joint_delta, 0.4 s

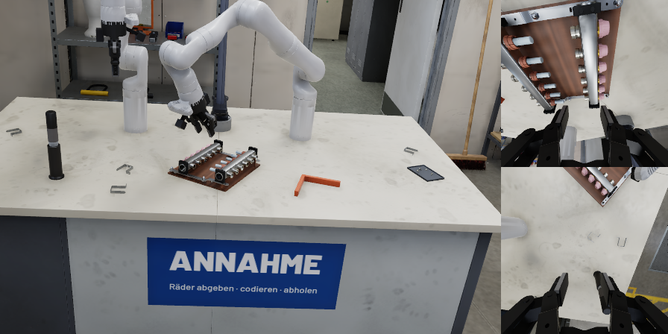R joints -8 4 -6 96 0 80 101, 397 -337 1101, -1 0 -100, 98 18 -1, 50. L joints 45 57 -4 52 -2 99 -10, 392 -52 904, -38 29 -88, -61 -79 0, 48. Camera 2093 -18 1566, -90 7 -42, 4 100 7

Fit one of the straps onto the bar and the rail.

R500551481601511345643499 L490392487598559404605500
